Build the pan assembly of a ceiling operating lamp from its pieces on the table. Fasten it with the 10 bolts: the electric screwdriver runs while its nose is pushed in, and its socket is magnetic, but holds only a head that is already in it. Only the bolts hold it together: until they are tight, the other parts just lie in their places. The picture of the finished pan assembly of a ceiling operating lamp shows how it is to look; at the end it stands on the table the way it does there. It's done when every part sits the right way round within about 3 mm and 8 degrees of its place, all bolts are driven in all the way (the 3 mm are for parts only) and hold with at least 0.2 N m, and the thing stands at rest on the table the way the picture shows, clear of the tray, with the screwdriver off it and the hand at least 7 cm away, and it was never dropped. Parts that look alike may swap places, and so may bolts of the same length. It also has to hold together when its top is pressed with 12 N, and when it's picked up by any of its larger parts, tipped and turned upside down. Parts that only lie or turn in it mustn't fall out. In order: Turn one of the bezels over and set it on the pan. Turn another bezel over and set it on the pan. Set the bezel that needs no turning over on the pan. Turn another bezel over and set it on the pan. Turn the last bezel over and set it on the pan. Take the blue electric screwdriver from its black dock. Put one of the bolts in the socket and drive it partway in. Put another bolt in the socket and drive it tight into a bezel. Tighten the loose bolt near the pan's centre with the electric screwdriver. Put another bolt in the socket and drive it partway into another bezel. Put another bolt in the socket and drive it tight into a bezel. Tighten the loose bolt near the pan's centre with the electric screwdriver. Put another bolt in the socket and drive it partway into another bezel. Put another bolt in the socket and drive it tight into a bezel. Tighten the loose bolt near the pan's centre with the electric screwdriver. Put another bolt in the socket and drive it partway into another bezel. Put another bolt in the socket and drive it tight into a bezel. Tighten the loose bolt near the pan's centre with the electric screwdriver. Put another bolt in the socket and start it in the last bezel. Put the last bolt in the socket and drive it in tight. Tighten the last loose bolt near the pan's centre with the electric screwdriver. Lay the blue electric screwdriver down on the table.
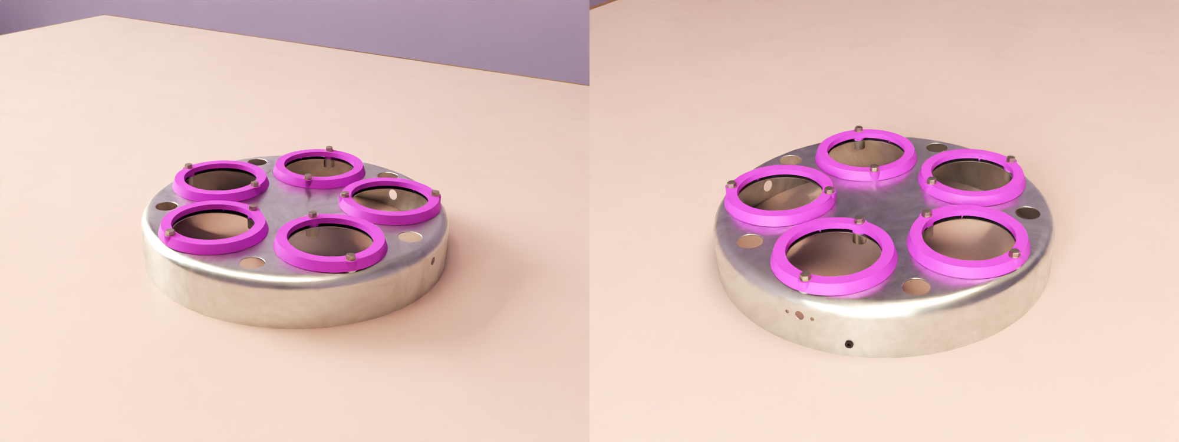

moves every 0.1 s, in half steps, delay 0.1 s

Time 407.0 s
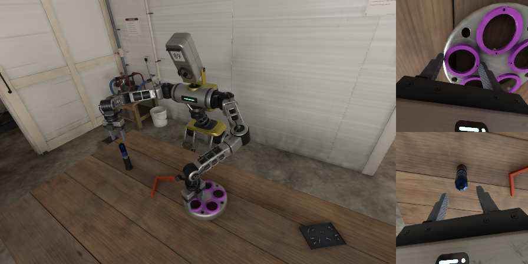C533 R376655486500600500598500479060e370620555 L486703405500600501571499570074e544629442

L500500500500500500508
R500502500500502500492
R501516504498508501500 L500482500500502500500
R502536506498516501500 L499458503500504500500
R502552506500516500500 L504432517500512500500
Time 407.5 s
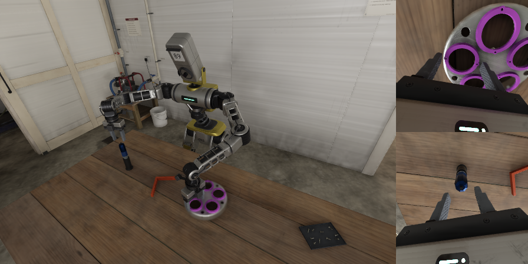C533 R377659487499600500596501474052e369622556 L486699405500600501572499569082e545627442

R501562502 L512420533500526500500e538458504
R500566500500504500500 L520420552500542500500
R498566501500502500497 L525428567500552500500
R500562500500500500507 L529436577502558499500
R500550500498498501497 L529434577502562499500
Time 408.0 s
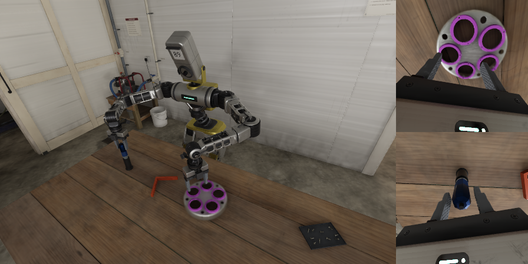C533 R377676487500600500595500469049e370627558 L491679419500600500593500537082e558618445

R500538500 L530434578502562499500
R500528500500500500500 L532432577501562502500
R501516497 L532430577503562501500
R502506499500500500460 L530430578502562499500
R500500500500500500460 L527432578502560499500
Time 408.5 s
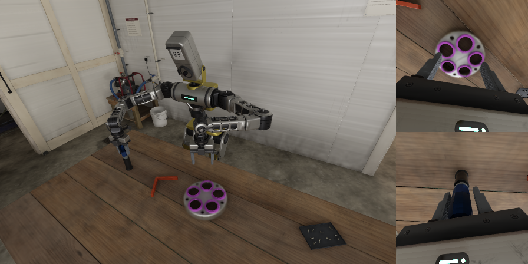C533 R376682487499600500595501470033e370630558 L499661440500600500598500481082e571613450

R503500501499500498490 L527438573502556499500
R503500501499500498490 L523452557502546499500
R503500501500500500490 L516468540502532499500
L509484521502516499500
hold
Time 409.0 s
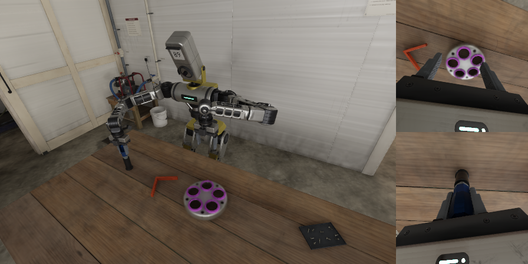C533 R377682487499600499595501470033e370630559 L504650453500600500585500448082e575610453

R503500501501500497500 L500500500500502500500
hold
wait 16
R503498501
R503486501
R503470501
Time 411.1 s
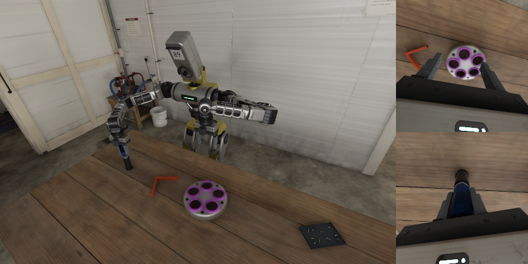C533 R376682487499600500595501470033e370630559 L504650453500600500585500447082e575610453

R501454502
R500442500
R500426500
R501408502
R505400508
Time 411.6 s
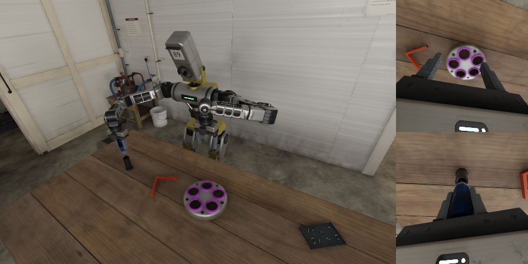C533 R377667487500600500595500470033e369624558 L504650453500600500585500447082e575610453

R511404517e496446505
R527434542 Le500500500
R545470569e490480554
R555492584 Le500506500
R558492584e494494564 L500498500
